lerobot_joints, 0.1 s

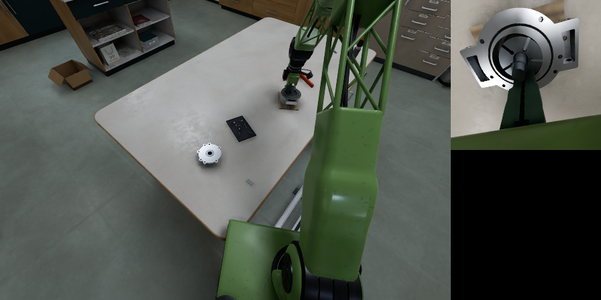R joints -2 46 96 0 37 89, 909 25 55, 1 0 -100, -100 -5 -1, 2. Torso joints 574. Base. Head 10 55. Camera 11 207 725, 57 10 -82, 17 -98 0
{"j1.pos": -1.8, "j2.pos": 46.5, "j3.pos": 96.4, "j4.pos": -0.1, "j5.pos": 36.7, "j6.pos": 89.0, "grip.pos": 2, "t1.pos": 574.1, "forward.pos": 0.0, "left.pos": 0.0, "turn_left.pos": 0.0, "pan.pos": 10.0, "tilt.pos": 54.9}

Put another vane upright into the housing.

{"j1.pos": -1.8, "j2.pos": 46.7, "j3.pos": 96.5, "j4.pos": 0.0, "j5.pos": 36.7, "j6.pos": 88.9, "grip.pos": 0, "t1.pos": 574.1, "forward.pos": -0.1, "left.pos": 0.1, "turn_left.pos": 0.0, "pan.pos": 10.0, "tilt.pos": 54.9}
